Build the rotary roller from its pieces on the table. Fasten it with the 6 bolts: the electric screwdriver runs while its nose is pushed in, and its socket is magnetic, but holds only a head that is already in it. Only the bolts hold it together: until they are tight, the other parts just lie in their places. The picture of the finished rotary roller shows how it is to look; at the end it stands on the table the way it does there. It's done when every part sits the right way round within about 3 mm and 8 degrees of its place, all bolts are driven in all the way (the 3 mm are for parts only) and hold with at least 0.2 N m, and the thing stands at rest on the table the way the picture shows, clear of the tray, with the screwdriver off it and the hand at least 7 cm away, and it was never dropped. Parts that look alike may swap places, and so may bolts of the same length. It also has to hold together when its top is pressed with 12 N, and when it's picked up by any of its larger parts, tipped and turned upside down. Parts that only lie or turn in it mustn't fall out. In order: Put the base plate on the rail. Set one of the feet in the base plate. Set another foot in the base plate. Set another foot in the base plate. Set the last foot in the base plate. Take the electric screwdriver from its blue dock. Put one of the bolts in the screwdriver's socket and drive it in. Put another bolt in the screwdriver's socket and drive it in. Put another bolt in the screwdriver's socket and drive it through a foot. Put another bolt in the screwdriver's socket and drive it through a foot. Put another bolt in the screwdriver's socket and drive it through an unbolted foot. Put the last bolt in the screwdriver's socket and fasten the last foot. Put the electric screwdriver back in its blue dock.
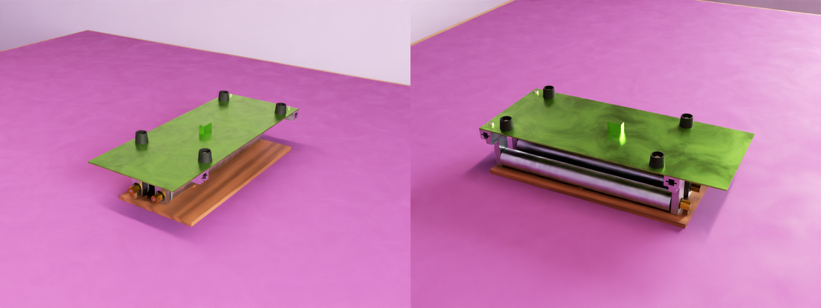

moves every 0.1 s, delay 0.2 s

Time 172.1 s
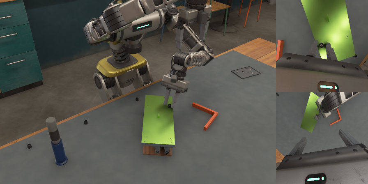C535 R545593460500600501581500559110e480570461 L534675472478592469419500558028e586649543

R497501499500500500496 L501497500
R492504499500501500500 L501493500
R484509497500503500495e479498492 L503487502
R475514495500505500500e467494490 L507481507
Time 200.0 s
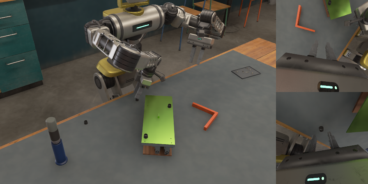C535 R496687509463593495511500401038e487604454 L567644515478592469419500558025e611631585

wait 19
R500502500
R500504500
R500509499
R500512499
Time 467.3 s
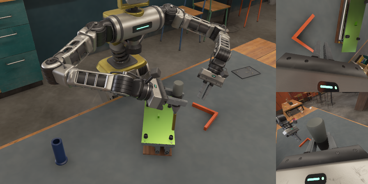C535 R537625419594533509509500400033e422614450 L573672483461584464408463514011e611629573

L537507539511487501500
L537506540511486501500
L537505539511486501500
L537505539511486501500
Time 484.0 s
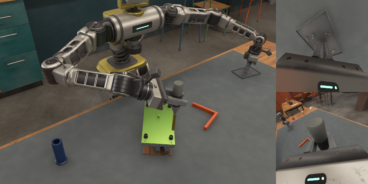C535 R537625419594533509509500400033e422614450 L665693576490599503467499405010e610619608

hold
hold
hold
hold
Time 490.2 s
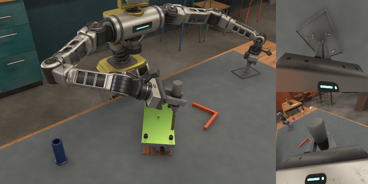C535 R535625420594533510510500401033e420614451 L665692576490599503467499406001e610619609

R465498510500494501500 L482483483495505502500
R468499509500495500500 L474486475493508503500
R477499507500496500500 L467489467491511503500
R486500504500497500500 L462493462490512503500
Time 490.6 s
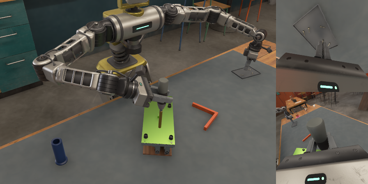C535 R523625423593534515516500401033e412614455 L661686572488599500463495407001e609616612

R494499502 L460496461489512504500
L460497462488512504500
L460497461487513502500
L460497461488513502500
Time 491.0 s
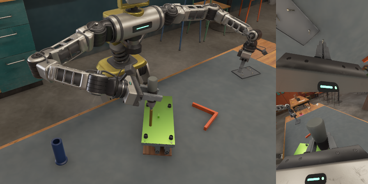C535 R516625426592534519520499402033e407613458 L645683557483598489449481416001e607614616

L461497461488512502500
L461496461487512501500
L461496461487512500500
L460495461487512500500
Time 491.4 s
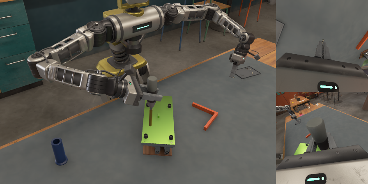C535 R516625426592534519520499402033e407613458 L628681541476594475435466432001e607615617

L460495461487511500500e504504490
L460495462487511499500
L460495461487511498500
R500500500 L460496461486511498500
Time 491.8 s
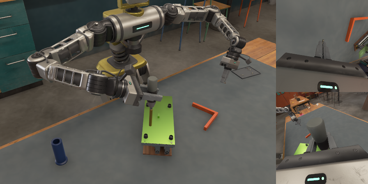C535 R516625426592534519520499402033e407613458 L610679524471588463425454452001e608617613

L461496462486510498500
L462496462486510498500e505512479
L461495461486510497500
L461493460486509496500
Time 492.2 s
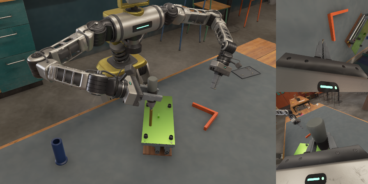C535 R516625426592534519520500402033e407613458 L592678508466580451418449474001e610622606

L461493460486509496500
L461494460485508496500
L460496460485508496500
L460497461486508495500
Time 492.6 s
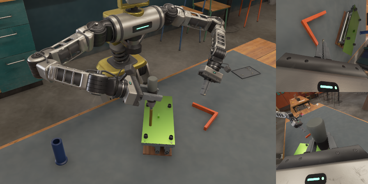C535 R516625426592534519520499402033e407613458 L573675489461569439413451500001e611631591

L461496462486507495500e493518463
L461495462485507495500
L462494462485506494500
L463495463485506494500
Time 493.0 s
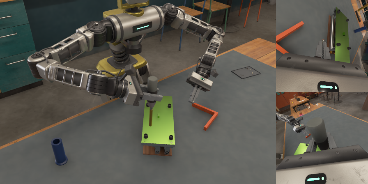C535 R516625426592534519520499402033e407613458 L557674475458559431411458518001e609637579

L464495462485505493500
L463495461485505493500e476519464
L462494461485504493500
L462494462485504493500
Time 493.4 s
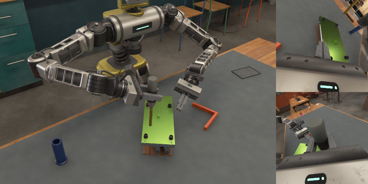C535 R516625426592534519520499402033e407613458 L540671459455546423411471535001e601646563

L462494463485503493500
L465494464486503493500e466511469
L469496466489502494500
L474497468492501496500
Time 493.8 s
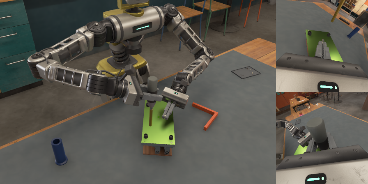C535 R516625426592534519520499402033e407613458 L523668442454533417411489545001e587654549

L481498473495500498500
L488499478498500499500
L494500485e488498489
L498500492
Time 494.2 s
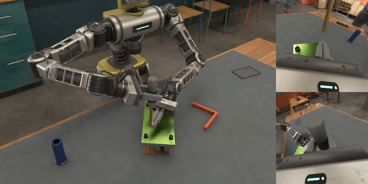C535 R516625426592534519520499402033e407613458 L510666428453524415412500548001e572654536

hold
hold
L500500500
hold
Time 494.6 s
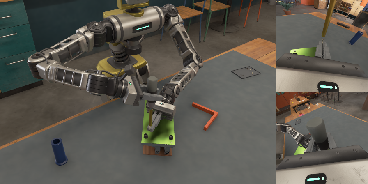C535 R516625426592534519520499402033e407613458 L509666425454524415412501548001e571654534

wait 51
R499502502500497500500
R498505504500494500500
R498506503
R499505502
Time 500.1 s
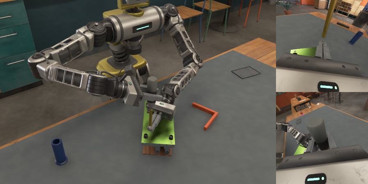C535 R516626426591534523525500403033e408614458 L509666425454524415412501548001e571654534

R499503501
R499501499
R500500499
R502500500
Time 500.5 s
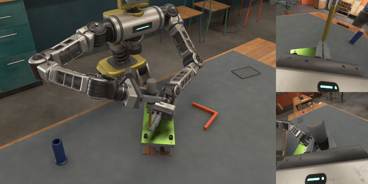C535 R515627427591534524526500403033e408614458 L509666425454524415412501548001e570654534

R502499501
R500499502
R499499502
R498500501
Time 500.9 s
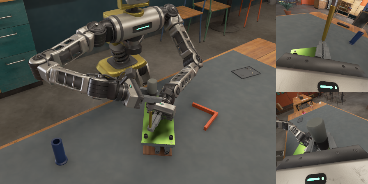C535 R516627427591534524526500403033e408614457 L509666425454524415412501548001e570654534

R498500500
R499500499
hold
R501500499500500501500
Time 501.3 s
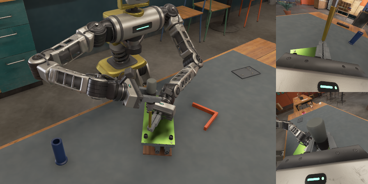C535 R515627427591534524526499403033e408614458 L509666425453524415412501548001e571654534

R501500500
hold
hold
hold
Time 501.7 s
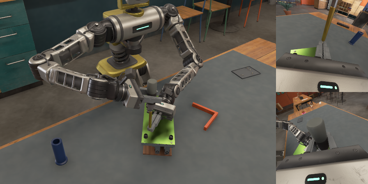C535 R516628427591534524526500403033e408615458 L509666425454524415412501548001e571654534

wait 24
L500501500500500499515
hold
L500500501500500500500
hold
L501499502
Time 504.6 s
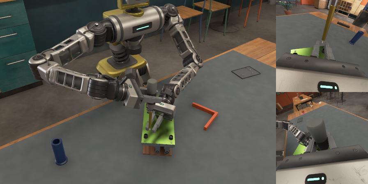C535 R516628427591534524526500403033e408615458 L509667425454525415412501548016e570654534

L502499505
L504498508501500499500
R499500500 L505498511504500498503
R497501498 L505500513509500496496
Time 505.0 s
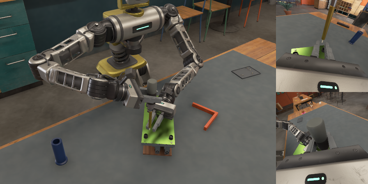C535 R516628427591534524526500403033e408615458 L509666427454525415412501548016e571655535

R494503495e499497501 L502503513514500493500
R492506493 L500507512518500491500
R491511491 L498511509521500490500
R492515492 L497513507520500490500
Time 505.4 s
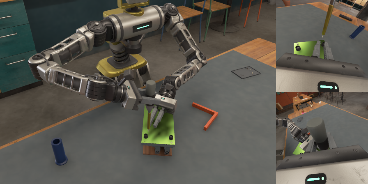C535 R513629425591534524526500403033e408614458 L511667432457545421412501548012e576649534

R494516495 L497511504515500492500
R497514499 L498510503509500495500
R499511499 L499508502505500498500
R500506500 L500505500
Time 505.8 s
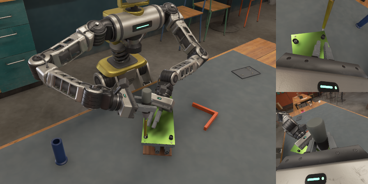C535 R511635423591534524526500403033e407615458 L510672434464565433412500548012e574643529

hold
L500500500
R499499500
hold
hold
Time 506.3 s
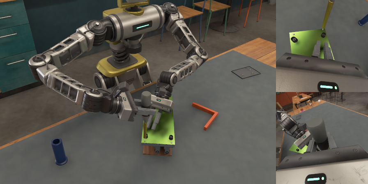C535 R511638423591534524526500403033e407616459 L510674435464567435412500548012e573642528

hold
hold
hold
hold
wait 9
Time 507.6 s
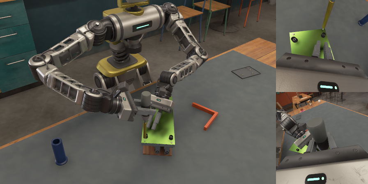C535 R511638423591534524526500403033e407616459 L510674435464567435412500548012e573642528

hold
hold
hold
hold
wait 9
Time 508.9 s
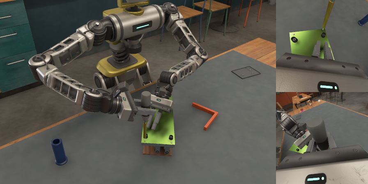C535 R511638423591534524526500403033e407616459 L510674435464567435412500548012e573642528

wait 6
R501501500
R501502500
R501502501
R500502501
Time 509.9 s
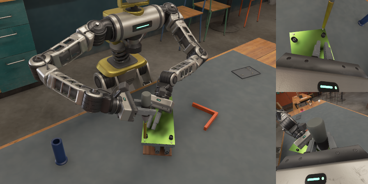C535 R511638423591534524526500403033e408616459 L510674435464567435412500548012e573642528

hold
R500501500
hold
R499499500
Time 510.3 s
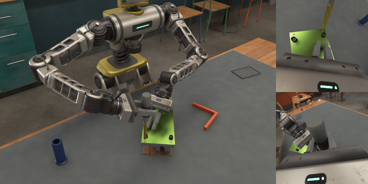C535 R511639423591534524526500403033e408616459 L510674435464567435412500548012e573642528

R499499499
R500500499
hold
R500501500
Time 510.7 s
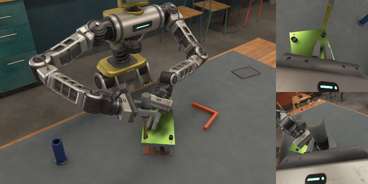C535 R511639423591534524525500403033e408616459 L510674435464567435412500548012e573642528

R500501501
R500502500
R500502500
R500502500
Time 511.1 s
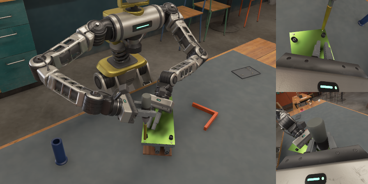C535 R511640423591534524526500403033e408617458 L510674435464567435412500548012e573642528

hold
R499501500
hold
R499500500
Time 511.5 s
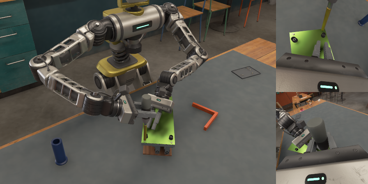C535 R511641423591534524526500403033e408617458 L510674435464567435412500548012e573642528

hold
R500499499
hold
R500499501
R500500501
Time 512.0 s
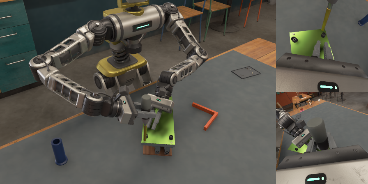C535 R511641423591534524526500403033e408617458 L510674435464567435412500548012e573642528

hold
hold
R499500500
hold
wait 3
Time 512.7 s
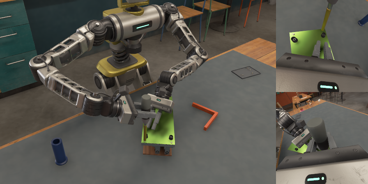C535 R511641423591534524526500403033e408617459 L510674435464567435412500548012e573642528

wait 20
R500501500
R500504500
R500506500
R500506500
R500505500
R500505500
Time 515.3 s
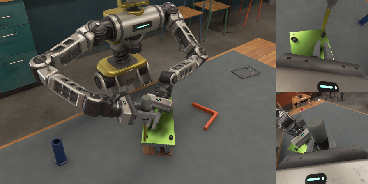C535 R511642423591534524525499403033e408617459 L510673435464567435412500548012e573642528

hold
hold
hold
hold
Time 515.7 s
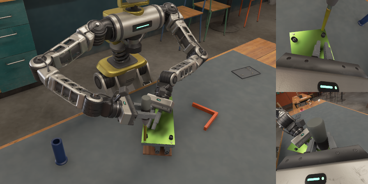C535 R511642423591534524525499403033e408617459 L510673435464567435412500548012e573642528

hold
R500505500e501508501
L500501500
L500504500
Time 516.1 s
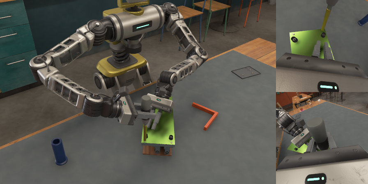C535 R511642423591534524525499403033e408617459 L510673435464567435412500548012e573642528

L500506500
R500505500 L500507499
L500507499
L500507500
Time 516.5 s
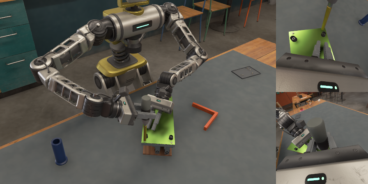C535 R511642423591534524525499403033e408619459 L510675435464567435412500548012e573643528

L501508500501500499500
R500506499
hold
hold
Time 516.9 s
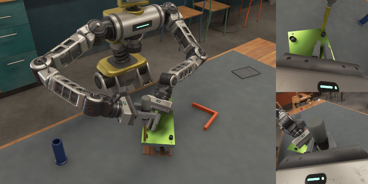C535 R511642423591534524525499403033e408619459 L510675435464566434412500548012e572643528

hold
L502509500e497506502
hold
L501508501
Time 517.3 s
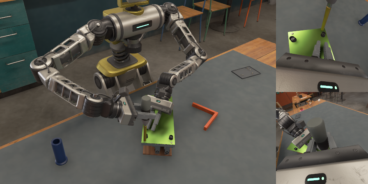C535 R511642423591534524526499403033e408619459 L510675435464566434413500548012e572643528

L501507501
R500506499
hold
hold
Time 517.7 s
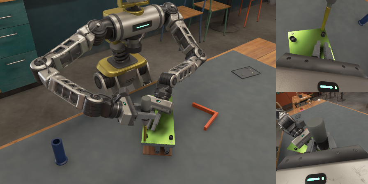C535 R511642423591534524526499403033e408619459 L510675435464566434413500548012e572644529

hold
hold
R500506500
hold
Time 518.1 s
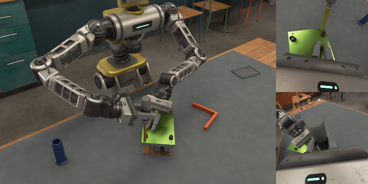C535 R511643423591534524526499403033e408619459 L510675435464566434412500548012e572644529

hold
hold
hold
hold
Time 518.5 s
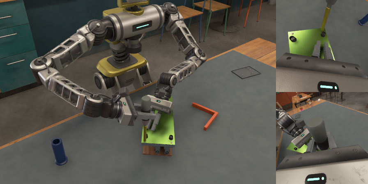C535 R511643423591534524525499403033e408619459 L510675435464566434412500548012e572644529

hold
R500506499
hold
hold
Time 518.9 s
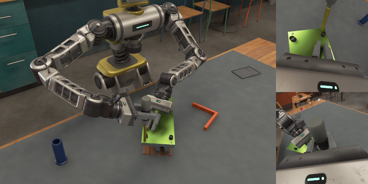C535 R511643423591534524526499403033e408619459 L510675435464566434412500548012e572644529

hold
hold
R500506500
hold
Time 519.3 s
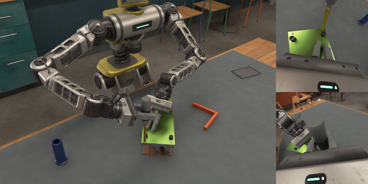C535 R511643423591534524526499403033e408620459 L510675435464566434412500548012e572644529

hold
hold
hold
hold
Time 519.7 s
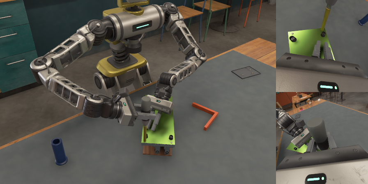C535 R511643423591534524525499403033e408620459 L510675435464566434413500548012e572644529

R500506499
hold
hold
hold
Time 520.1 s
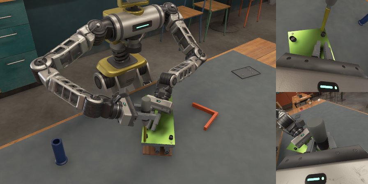C535 R511643423591534524526499403033e408620459 L510675435464566434412500548012e572644529

hold
hold
hold
hold
